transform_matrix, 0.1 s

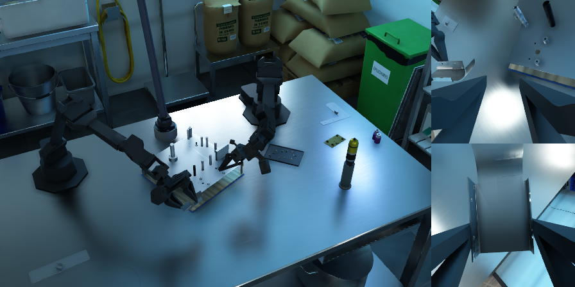R 561 -117 139, 44 48 -76, 34 70 63, 49. L 478 49 164, -13 -75 -65, -56 60 -57, 30. Camera 1635 -504 1308, -71 32 -63, 42 91 -1
right matrix: -0.833 0.337 0.439 0.561 0.535 0.696 0.479 -0.117 -0.144 0.634 -0.760 0.139; gripper: 0.049
left matrix: -0.817 -0.562 -0.133 0.478 -0.289 0.597 -0.748 0.049 0.500 -0.572 -0.650 0.164; gripper: 0.030

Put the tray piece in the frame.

right matrix: -0.873 0.248 0.420 0.546 0.453 0.732 0.509 -0.083 -0.182 0.634 -0.751 0.142; gripper: 0.044
left gripper: 0.031
